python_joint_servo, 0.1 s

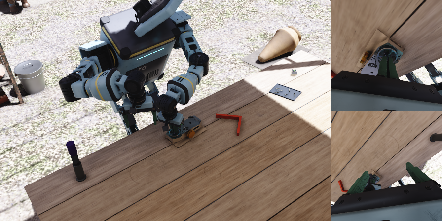R joints 137 47 -89 86 -80 104 71, 556 -301 267, 0 0 -100, -51 -86 0, 104. L joints 114 -14 -93 58 88 -100 10, 480 -92 62, -13 23 -96, -89 -46 1, 4. Torso joints 358. Base. Camera 1667 -842 1288, -67 40 -62, 57 82 -8
right.servo_j([2.384, 0.816, -1.551, 1.508, -1.390, 1.807, 1.247])
right.gripper.move(0.104)
left.servo_j([1.982, -0.246, -1.618, 1.004, 1.541, -1.752, 0.168])
left.gripper.move(0.004)
torso.move(0.358)
base.move(0.000, 0.000, 0.000)

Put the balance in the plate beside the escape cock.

left.servo_j([1.974, -0.244, -1.622, 1.008, 1.536, -1.747, 0.170])
left.gripper.move(0.000)
